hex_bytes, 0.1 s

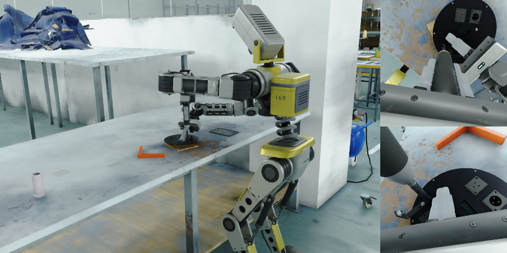R -57 606 1914, -41 57 -71, -87 0 50, 0. L -30 484 1894, 1 100 0, 14 -1 99, 30. Base. Camera 649, -1 27 96, 100 3 0

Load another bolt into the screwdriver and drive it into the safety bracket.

800800800800800800FFF7FF8027D0800800800D0B800800800
